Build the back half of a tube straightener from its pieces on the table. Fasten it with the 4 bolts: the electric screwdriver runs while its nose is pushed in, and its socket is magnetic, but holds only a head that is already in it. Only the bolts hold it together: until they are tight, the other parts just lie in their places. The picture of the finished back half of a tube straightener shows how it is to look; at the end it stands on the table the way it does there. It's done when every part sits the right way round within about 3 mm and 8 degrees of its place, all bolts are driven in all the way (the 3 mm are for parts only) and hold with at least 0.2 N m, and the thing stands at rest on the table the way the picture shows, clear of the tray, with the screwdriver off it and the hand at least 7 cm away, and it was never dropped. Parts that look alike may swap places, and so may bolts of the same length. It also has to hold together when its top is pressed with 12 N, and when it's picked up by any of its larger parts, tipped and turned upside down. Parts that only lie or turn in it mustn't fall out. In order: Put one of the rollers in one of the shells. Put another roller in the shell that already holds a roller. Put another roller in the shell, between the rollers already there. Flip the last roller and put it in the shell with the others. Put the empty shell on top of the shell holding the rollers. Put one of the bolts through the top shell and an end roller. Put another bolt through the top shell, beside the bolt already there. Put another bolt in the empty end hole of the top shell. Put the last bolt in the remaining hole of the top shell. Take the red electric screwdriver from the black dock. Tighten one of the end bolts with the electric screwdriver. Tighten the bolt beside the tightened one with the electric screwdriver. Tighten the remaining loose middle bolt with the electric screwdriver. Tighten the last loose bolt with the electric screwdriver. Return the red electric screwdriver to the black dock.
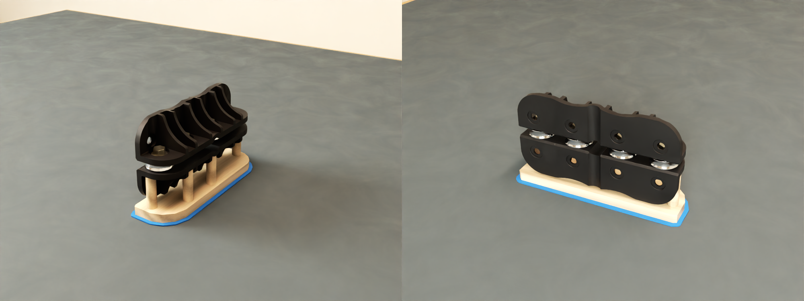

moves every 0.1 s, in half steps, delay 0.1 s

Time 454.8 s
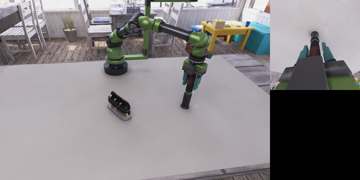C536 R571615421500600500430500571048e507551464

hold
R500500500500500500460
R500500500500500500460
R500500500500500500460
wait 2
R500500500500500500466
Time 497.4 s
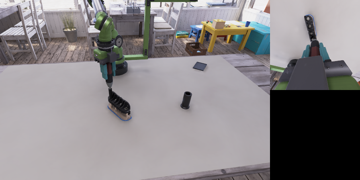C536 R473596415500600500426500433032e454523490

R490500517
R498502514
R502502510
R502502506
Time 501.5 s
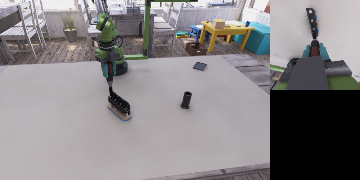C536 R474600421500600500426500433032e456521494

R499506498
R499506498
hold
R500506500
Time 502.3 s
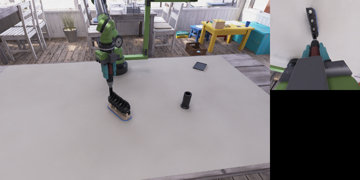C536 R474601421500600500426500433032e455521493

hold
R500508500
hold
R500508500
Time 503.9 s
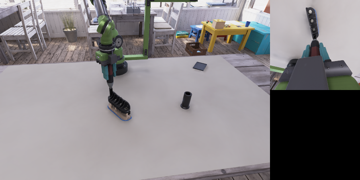C536 R474602421500600500426500433032e454522493

R500508500
hold
R500508500
hold
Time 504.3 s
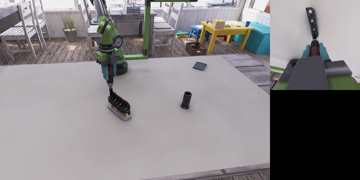C536 R474602421500600500426500433032e454522493

R499508498
hold
hold
hold
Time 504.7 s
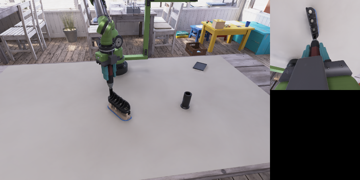C536 R474602421500600500426500433032e454522493

hold
hold
hold
hold
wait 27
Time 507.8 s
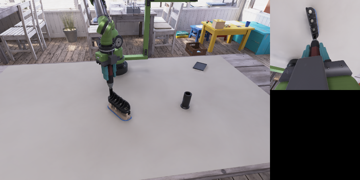C536 R474602421500600500426500433032e454522493

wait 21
R500506500
R500500500
R500492500
R500484500
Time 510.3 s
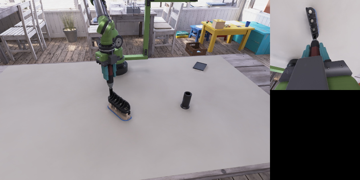C536 R474602421500600500426500433032e455522493

R500478500
R500464500
R501458502
R514458500
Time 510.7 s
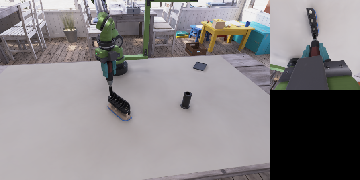C536 R474598421500600500426500433032e456521495

R530462498500502500500
R554468501502504499500
R568472499500506500500
R585474499500508500500
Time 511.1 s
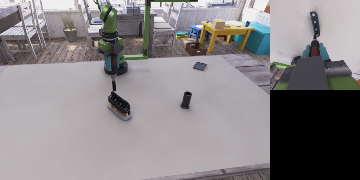C536 R482589421500600500425500434032e459520494

R597476499499508498500
R602480500499508498500
R605484500500508500500e521516456
R607490499500508500500
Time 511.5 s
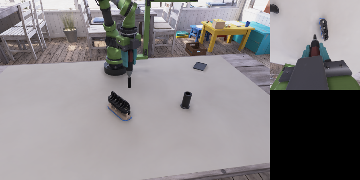C536 R500585421500600500421500438032e463522490

R604496498500508500500
R604498498499510498500
R605498500499510498500
R605502500499508498500
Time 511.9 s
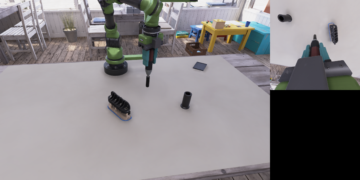C536 R525584421500600500417500445032e474528477

R602506500500508500500
R604512498500508500500
R604518498499508498500
R599520499499508498500
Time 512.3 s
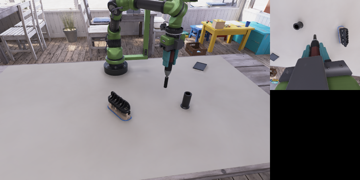C536 R545585421500600500414500449032e485534470

R592520499499508498500
R578520499499506498500
R564518497500504500500
R547512497
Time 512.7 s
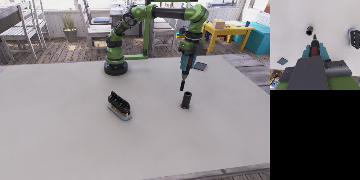C536 R564590421500600500411500454032e502545467

R532508497499502498500
R516502499499502498500
hold
hold
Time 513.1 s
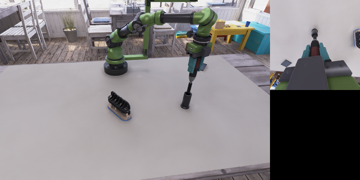C536 R572592421500600500410500456032e512552467

hold
hold
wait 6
R500506500
R500518497
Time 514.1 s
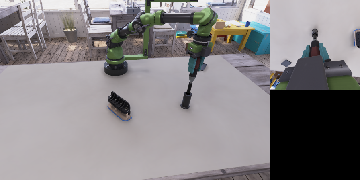C536 R572592421500600500410500456032e511552467

R502532499
R503544498e486508483
R503552498
R502558499
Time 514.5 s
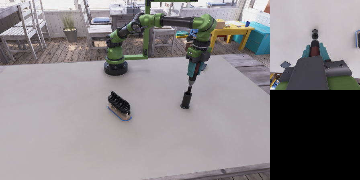C536 R572600420500600500410500456032e509553464

R500552500
R498540501
R498528501
R498518501
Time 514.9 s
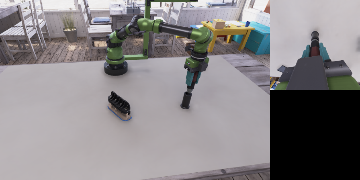C536 R572610420500600500410500456032e507554462

R497512500
R500510500
hold
R502502499
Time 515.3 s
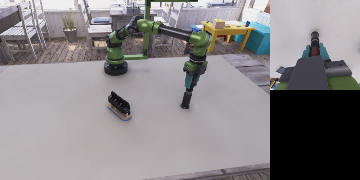C536 R572614421500600500410500456032e506554461

hold
hold
hold
R502502499499500498518
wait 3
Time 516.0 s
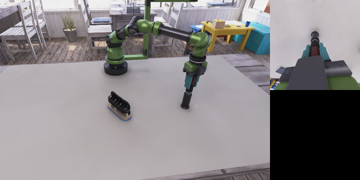C536 R572614421500600500410500456036e506555461

hold
hold
hold
R498494501
R498484501
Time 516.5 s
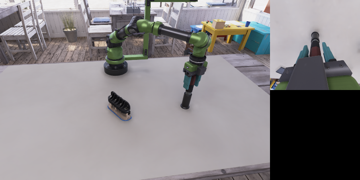C536 R572614420501600500410501456050e506554461

R500470500
R503458500
R502448499
R500442500
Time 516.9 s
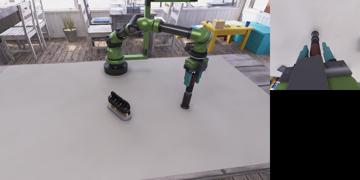C536 R572607421501600500410501456050e507553464

R498444501
R498450501
R500462500
R500472500
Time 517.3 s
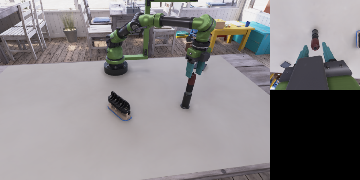C536 R572597421501600500410501456050e509552466

R500486500
hold
hold
hold
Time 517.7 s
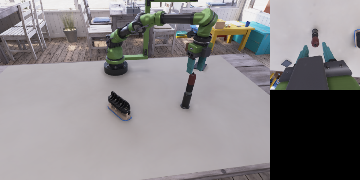C536 R572593421501600500410501456050e511552467

hold
hold
hold
hold
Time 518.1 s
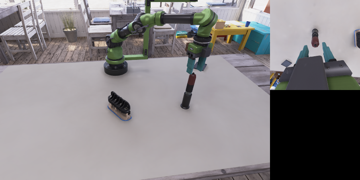C536 R572593421501600500410501456050e511552467

hold
hold
hold
hold
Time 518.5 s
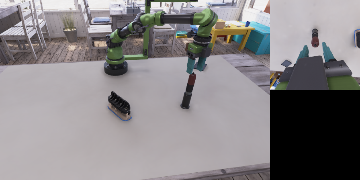C536 R572593421501600500410501456050e511552467

done
